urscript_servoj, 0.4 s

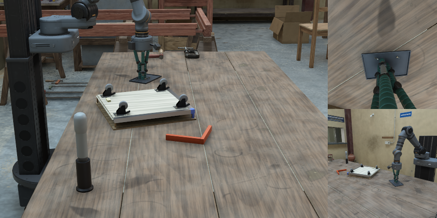R joints 0 24 37 124 -6 22 141, 500 -126 15, -1 0 -100, -16 99 0, 9. Torso joints 694. Base. Camera 602 -2428 649, 0 94 -33, 100 0 -1
servoj([0.0039, 0.4108, 0.6496, 2.1635, -0.1063, 0.3804, 2.4658])
rq_move(237)
set_torso([0.694])
set_base([0.000, 0.000, 0.0000])

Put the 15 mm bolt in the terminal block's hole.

servoj([0.0056, 0.4098, 0.6291, 2.1668, -0.1106, 0.3995, 2.4599])
rq_move(239)
